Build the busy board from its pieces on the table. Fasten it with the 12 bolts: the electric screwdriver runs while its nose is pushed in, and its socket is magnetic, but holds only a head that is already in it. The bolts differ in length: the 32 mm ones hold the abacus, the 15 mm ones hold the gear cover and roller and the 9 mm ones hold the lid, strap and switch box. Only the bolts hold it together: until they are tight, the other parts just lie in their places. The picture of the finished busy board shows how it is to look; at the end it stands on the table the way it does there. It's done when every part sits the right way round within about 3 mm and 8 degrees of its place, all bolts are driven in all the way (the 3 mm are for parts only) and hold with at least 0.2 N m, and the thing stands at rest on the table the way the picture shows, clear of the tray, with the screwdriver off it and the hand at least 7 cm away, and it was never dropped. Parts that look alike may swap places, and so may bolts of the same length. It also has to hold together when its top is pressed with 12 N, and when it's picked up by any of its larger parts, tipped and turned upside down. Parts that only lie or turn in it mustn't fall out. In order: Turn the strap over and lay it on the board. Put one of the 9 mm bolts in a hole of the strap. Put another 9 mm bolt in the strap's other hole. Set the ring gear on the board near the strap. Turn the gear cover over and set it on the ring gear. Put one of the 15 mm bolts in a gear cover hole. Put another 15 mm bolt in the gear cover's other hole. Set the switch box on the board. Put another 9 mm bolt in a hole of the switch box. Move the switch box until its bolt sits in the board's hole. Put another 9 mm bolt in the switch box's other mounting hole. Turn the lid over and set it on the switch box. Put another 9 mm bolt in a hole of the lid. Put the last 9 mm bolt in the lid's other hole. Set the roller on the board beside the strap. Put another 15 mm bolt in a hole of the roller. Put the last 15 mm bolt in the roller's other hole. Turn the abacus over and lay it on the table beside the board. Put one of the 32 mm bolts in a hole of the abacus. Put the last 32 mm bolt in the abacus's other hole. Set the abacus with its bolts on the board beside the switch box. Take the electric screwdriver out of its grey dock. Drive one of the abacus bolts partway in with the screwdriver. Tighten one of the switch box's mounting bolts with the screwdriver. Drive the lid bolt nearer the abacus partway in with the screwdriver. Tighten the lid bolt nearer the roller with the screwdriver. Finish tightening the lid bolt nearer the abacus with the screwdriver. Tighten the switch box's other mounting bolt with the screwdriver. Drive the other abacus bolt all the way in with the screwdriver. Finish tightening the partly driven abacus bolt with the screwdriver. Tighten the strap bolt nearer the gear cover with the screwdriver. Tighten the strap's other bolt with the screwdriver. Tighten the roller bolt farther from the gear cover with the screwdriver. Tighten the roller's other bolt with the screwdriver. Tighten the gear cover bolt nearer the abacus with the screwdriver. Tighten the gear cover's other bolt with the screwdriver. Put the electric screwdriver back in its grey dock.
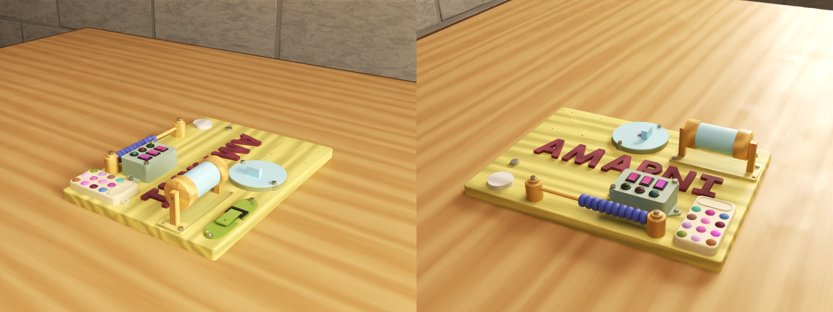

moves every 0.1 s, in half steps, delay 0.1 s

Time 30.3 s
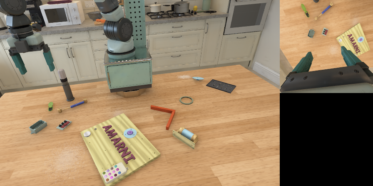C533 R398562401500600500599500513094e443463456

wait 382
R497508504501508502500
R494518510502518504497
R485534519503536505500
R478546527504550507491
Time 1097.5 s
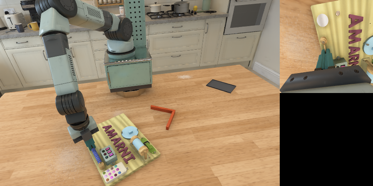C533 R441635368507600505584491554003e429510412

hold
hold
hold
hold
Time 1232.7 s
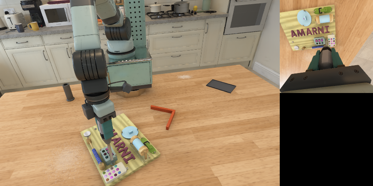C533 R465597349499600499559500419034e456489415

hold
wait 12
R498498501
R489492497
R476484492500504500500
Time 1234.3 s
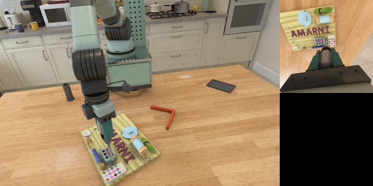C533 R465597349499600499559500419034e456490415

R463476485500508500500
R455472483500510500500
R460478485500508500500
R474490489500506500500
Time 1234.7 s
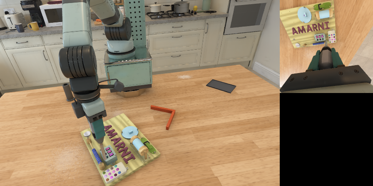C533 R457592346499600499555500416034e452490416

R490498494
hold
hold
hold
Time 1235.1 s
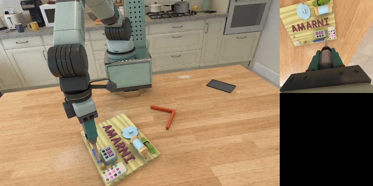C533 R455592345499600499553500415034e452490415

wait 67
R500500500
R501504502
R502508504
R502510504
R501510502
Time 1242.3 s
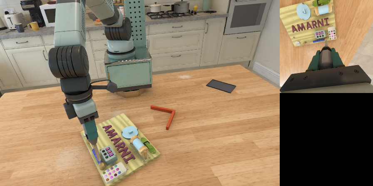C533 R455593346499600499553500415034e452491415

R501510502
R502512499
R502512499e494508497
R500508500
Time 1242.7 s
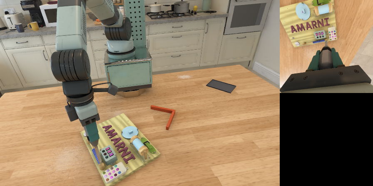C533 R456596346499600499553500415034e452492414

R499502503
R499502503
hold
hold
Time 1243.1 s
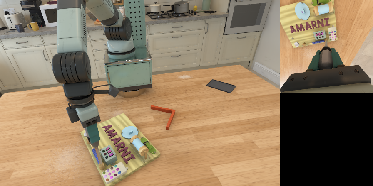C533 R456597346499600499553500415034e451492414

R498502501
hold
R497504499
hold
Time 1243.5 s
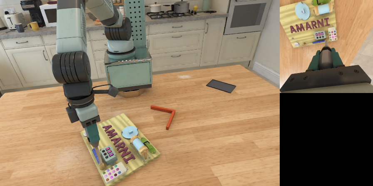C533 R456597346500600499553499415034e451492414

R499504498
R502504499
hold
R501504502
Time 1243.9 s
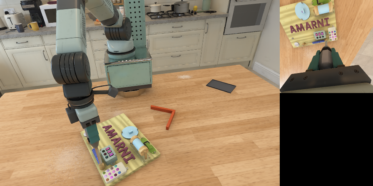C533 R456597346500600500553500415034e451492414

R499504503
R499506503
hold
R498506501
